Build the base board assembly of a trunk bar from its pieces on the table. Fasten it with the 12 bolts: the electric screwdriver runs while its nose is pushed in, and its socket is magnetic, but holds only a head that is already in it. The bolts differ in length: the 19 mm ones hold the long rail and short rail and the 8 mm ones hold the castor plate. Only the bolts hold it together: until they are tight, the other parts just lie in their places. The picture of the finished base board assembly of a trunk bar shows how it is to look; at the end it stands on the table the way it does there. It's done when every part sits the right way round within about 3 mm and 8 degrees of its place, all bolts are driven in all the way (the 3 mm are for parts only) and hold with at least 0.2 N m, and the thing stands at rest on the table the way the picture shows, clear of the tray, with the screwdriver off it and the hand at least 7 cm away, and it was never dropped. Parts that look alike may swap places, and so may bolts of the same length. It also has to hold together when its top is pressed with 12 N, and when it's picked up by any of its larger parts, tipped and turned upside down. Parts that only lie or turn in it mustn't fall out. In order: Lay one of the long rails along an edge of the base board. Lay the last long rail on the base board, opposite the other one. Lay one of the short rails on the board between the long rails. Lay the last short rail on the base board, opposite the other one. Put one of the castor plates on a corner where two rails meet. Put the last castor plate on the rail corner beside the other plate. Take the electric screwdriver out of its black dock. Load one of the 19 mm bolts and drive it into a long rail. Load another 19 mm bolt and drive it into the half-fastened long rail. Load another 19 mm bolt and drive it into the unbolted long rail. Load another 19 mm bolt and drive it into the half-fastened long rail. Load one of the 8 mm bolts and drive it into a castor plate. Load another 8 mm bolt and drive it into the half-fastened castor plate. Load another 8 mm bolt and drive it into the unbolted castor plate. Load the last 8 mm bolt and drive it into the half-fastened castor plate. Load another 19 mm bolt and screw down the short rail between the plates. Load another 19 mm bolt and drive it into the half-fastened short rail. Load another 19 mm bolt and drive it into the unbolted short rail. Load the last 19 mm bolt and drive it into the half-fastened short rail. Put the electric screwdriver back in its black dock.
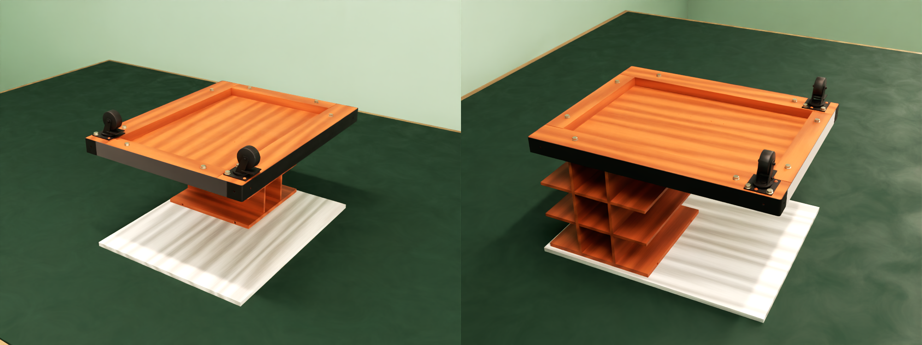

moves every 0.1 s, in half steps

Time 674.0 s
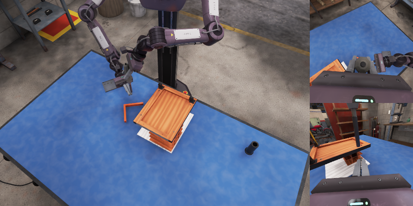C556 R448754438546521414411500453002e390677530 L446708434444581483470500595029e556667465

R516502482 L503516503
R509502492 L502508501
R502502499
R502500501
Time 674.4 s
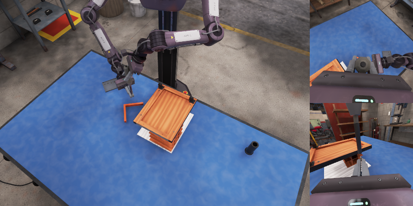C556 R450755435545521413411500454002e392679529 L446711434444581483470499596029e556668465

hold
hold
hold
hold
L503498503
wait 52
L503498503
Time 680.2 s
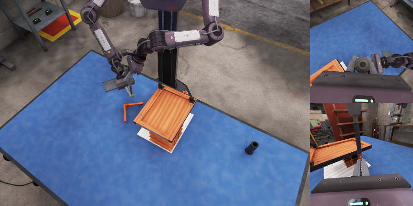C556 R450755435545521413411500454002e392679529 L446711434444581483471499596029e556668465

L502506501
L502512501
L502512501
L502508501
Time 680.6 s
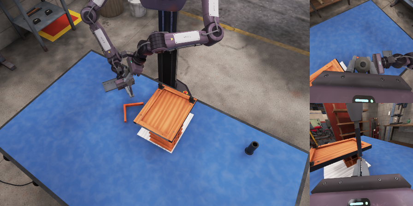C556 R450755435545521413411500454002e392679529 L446714433444581483471499596029e556669466

hold
R501496502 L503500503
hold
hold
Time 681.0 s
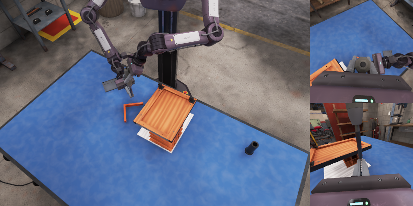C556 R450755435545521413411500454002e392678529 L445715433444581483471499596029e556670466

L504498501
hold
L503500503
hold
hold
R504496501
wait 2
